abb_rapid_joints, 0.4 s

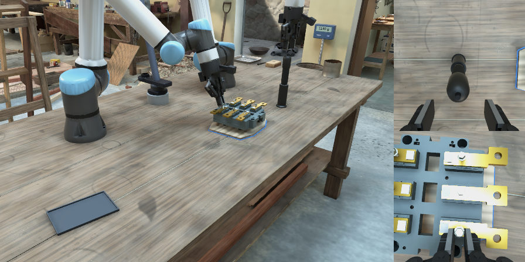R joints 40 7 128 152 100 29, 382 -32 110, 34 5 -94, 15 -99 0, 11. L joints -7 -13 112 99 90 -7, 463 331 278, 0 0 -100, 0 -100 0, 56. Camera 1072 -979 520, -59 69 -42, 76 65 1
T_ROB_R: MoveAbsJ [39.7,7.5,127.9,152.5,100.1,29.4], vmax, fine, tool0;
T_ROB_R: g_MoveTo 10.6;
T_ROB_L: MoveAbsJ [-6.6,-13.3,111.9,98.7,90.0,-6.6], vmax, fine, tool0;
T_ROB_L: g_MoveTo 56.4;

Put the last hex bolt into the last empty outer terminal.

T_ROB_R: MoveAbsJ [39.9,8.1,128.2,153.4,100.1,29.5], vmax, fine, tool0;
T_ROB_R: g_MoveTo 6.7;
